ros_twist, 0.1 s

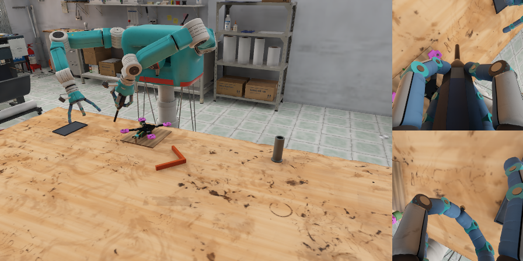R 462 -223 86, 10 47 -88, -64 -64 -41, 0, tips 0 -5 110, 75 0 122, 0 6 111, -75 0 122. L 484 25 198, -13 -48 -87, 19 -87 46, 27, tips 0 20 122, 20 0 122, 0 -20 122, -20 0 122. Base. Camera 1450 790 635, -83 -34 -44, -38 93 0

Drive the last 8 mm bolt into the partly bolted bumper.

right_twist: {linear: {x: -0.033, y: 0.045, z: -0.002}, angular: {x: 0.03, y: -0.63, z: 1.15}}
right_gripper: {position: 0.000}
right_thumb: {thumb_x: 0.000, thumb_y: 0.000, thumb_z: 0.000}
right_index: {index_x: 0.000, index_y: 0.000, index_z: 0.000}
right_middle: {middle_x: 0.000, middle_y: 0.000, middle_z: 0.000}
right_ring: {ring_x: 0.000, ring_y: 0.000, ring_z: 0.000}
left_twist: {linear: {x: 0.009, y: -0.029, z: 0.004}, angular: {x: -0.23, y: -0.13, z: -0.50}}
left_gripper: {position: 0.012}
left_thumb: {thumb_x: 0.000, thumb_y: 0.000, thumb_z: 0.000}
left_index: {index_x: 0.000, index_y: 0.000, index_z: 0.000}
left_middle: {middle_x: 0.000, middle_y: 0.000, middle_z: 0.000}
left_ring: {ring_x: 0.000, ring_y: 0.000, ring_z: 0.000}
cmd_vel: {linear: {x: 0.000, y: 0.000}, angular: {z: 0.00}}
